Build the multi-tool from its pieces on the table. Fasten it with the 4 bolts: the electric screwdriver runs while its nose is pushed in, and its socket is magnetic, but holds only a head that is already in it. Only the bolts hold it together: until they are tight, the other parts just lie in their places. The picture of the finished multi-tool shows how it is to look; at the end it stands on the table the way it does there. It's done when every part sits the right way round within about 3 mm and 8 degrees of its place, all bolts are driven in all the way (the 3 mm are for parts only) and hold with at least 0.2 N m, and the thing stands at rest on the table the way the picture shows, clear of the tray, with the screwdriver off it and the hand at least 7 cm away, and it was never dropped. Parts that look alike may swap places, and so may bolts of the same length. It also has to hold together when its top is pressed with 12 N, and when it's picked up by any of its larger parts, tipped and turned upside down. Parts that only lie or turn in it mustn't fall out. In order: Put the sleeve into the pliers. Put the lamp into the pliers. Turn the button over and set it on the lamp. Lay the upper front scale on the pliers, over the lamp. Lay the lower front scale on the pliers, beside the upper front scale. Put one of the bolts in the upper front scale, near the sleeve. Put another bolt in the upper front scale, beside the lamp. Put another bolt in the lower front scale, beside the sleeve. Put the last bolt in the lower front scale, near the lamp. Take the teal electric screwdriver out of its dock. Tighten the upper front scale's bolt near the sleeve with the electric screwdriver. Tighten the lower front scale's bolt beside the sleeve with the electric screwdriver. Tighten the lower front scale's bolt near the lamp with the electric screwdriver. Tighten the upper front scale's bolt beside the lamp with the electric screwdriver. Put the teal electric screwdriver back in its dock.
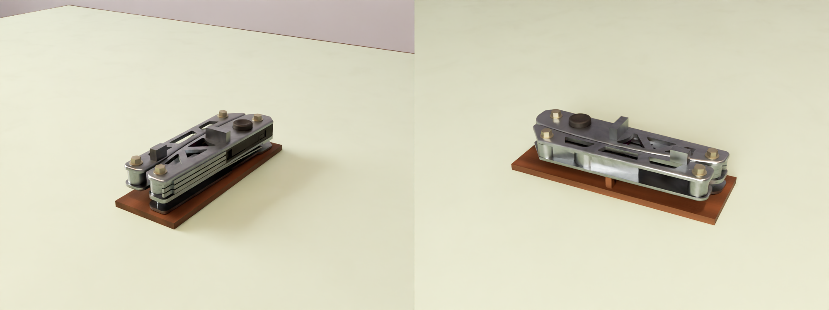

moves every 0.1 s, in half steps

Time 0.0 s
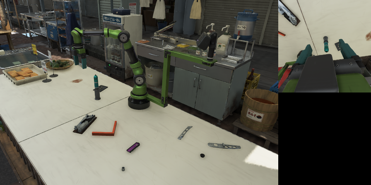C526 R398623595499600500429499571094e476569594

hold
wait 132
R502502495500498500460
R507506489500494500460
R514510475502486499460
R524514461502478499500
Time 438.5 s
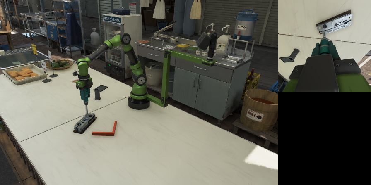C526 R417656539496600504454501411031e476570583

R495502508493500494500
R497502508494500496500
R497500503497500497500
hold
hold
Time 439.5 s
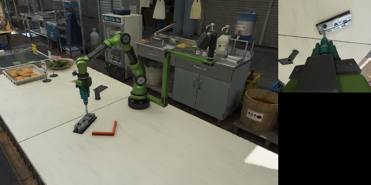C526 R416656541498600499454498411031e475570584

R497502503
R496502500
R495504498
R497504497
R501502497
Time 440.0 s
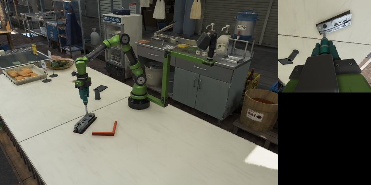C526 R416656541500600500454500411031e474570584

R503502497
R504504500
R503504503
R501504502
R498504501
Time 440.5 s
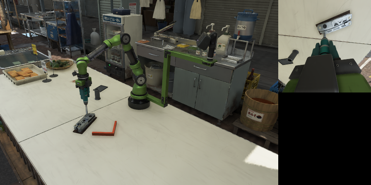C526 R416656541499600499454499411031e475570584

hold
hold
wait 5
R500506500
R500510500
R499512498
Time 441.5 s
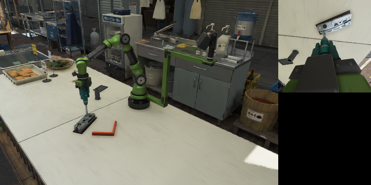C526 R416657541499600499454499411031e475570584

R499512498
hold
hold
R500510500
hold
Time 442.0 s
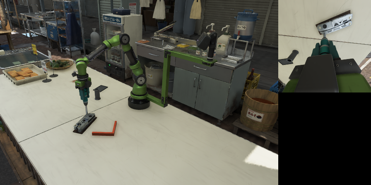C526 R416657541499600500454499411031e474570584

R500510500
hold
R502510499
R502510499
R502510499
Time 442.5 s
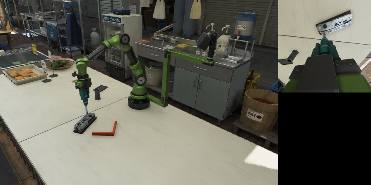C526 R416657541499600500454499411031e474570584

hold
R502510499
hold
R500510500
hold
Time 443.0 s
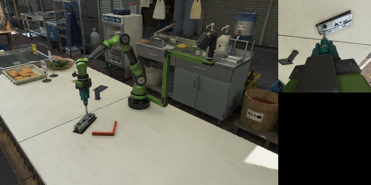C526 R416658541499600500454499411031e474570584

R500510500
hold
R500510500
R500512500
hold
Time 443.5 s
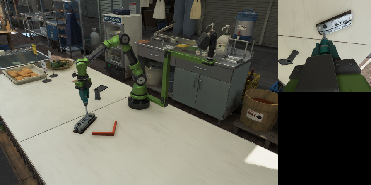C526 R416658541499600500454499411031e474571584

hold
R500512500
hold
hold
hold
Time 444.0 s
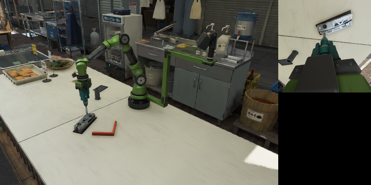C526 R416658541499600500454499411031e474571583

hold
hold
R502512499
hold
hold
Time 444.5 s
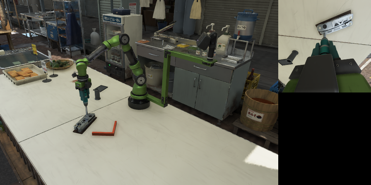C526 R416658541499600500454499411031e474571583

hold
R500512500
hold
hold
hold
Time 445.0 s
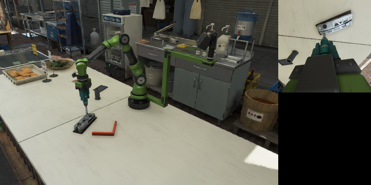C526 R416658541499600500454499411031e474571583

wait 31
R500510500
R500504500
R501494502
R501482502
R505474502
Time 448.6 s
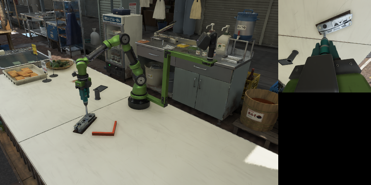C526 R416657541499600499454499411031e475570584

R513464499
R522468496
R537480495
R544490496
R535494497
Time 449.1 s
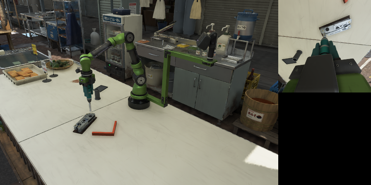C526 R424651540499600499454499411031e482568586

R523496498
hold
R502498499
hold
hold
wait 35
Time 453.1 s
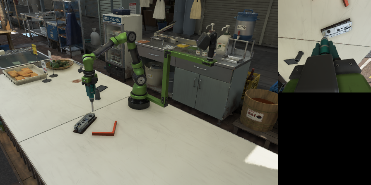C526 R426650540499600499454499411031e484567586

R502504495506500504500
R503510490511500507500
R504512488512500508500
R504512488512500508500
R503512492
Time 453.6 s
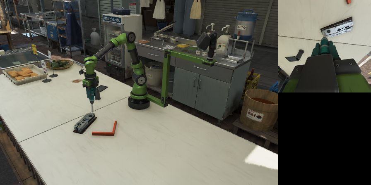C526 R427653538493599508454504411031e483568584

R502510499
R501508502500500500500
R500506500
R500506500
R500504500
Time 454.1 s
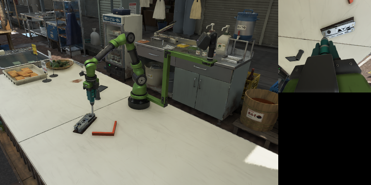C526 R428655538493599509454505411031e482568583

R499506498
R500508500
R500508500
R500508500
R500506500
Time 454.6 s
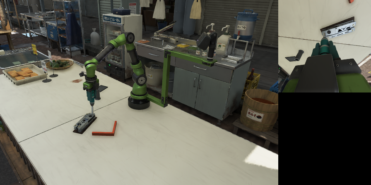C526 R427656538492599510454505411031e482568583

hold
R497502503495500498500
R495500508492500495500
R493500511492500495500
R493500511492500495500
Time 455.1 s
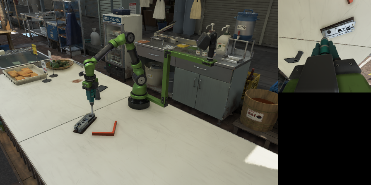C526 R426656539495600505454502411031e482568584

R492500512492500495500
R493498509492500495500
R495498504
hold
R499500498
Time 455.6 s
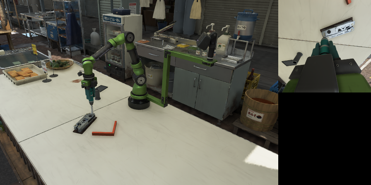C526 R425656541499600500454500411031e481568585

hold
R501500502
R501500504
R501500504
R500500504
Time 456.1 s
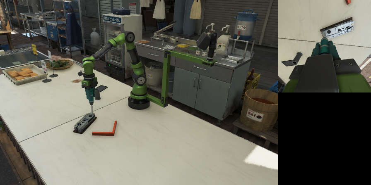C526 R425656541499600499454499411031e482568585

R497500503
hold
R497502499
hold
R499502498
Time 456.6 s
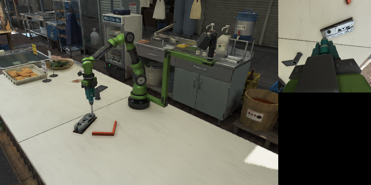C526 R425656541499600500454499411031e481568585

R501502497
R504502499
R503502503
hold
R499504503
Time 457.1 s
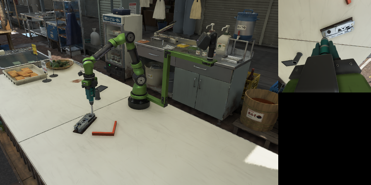C526 R425656541498600499454499411031e482568585

hold
hold
hold
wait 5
R498508501
R498510501
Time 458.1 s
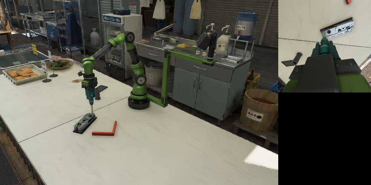C526 R425656541499600499454499411031e482568585

R500510500
R500510500
R500510500
hold
R501510502
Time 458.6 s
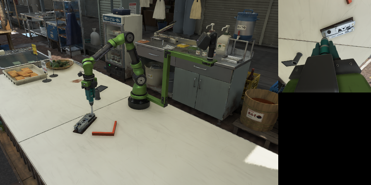C526 R425657541499600500454499411031e481568585

hold
hold
R500510500
hold
hold
